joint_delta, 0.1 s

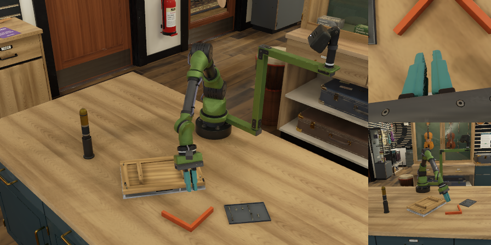R joints -24 35 5 98 17 32 117, 442 290 72, 21 39 -90, 88 -48 0, 12. Camera 1329 1145 1051, -61 -61 -50, -71 70 0

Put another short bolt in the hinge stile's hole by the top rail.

R344525400433400602641500
